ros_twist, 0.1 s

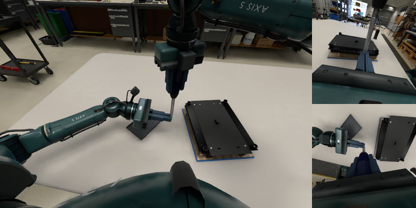R 416 11 1015, -1 -1 -100, 50 -86 0, 29. L 415 21 871, 6 -99 -15, -100 -7 0, 1. Base. Head 10 45. Camera 110 14 1244, 70 12 -71, 17 -98 0

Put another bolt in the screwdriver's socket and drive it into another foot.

right_twist: {linear: {x: 0.000, y: 0.000, z: 0.000}, angular: {x: 0.00, y: 0.00, z: 0.00}}
right_gripper: {position: 0.000}
left_twist: {linear: {x: 0.000, y: 0.000, z: 0.000}, angular: {x: 0.00, y: 0.00, z: 0.00}}
left_gripper: {position: 0.000}
cmd_vel: {linear: {x: 0.000, y: 0.000}, angular: {z: 0.00}}
head: {pan: 0.00, tilt: 0.00}
